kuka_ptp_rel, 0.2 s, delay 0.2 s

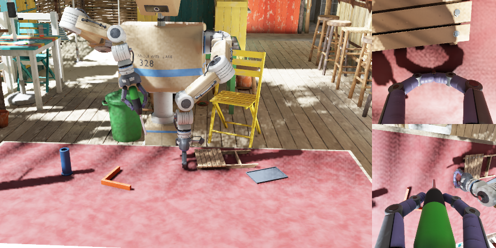R joints 120 16 -109 110 -55 20 98, 353 -69 267, 1 25 -97, 0 97 25, 29, tips 0 -23 146, 0 22 146. L joints 83 4 -125 78 -54 -1 -10, 378 131 -2, 0 0 -100, 100 7 0, 0, tips 0 6 129, 0 -6 130. Torso joints 526. Base. Camera 1938 224 828, -93 -5 -37, -6 100 0

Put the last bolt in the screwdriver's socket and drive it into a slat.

R: GRIP(13.4)
L: GRIP(0.2)
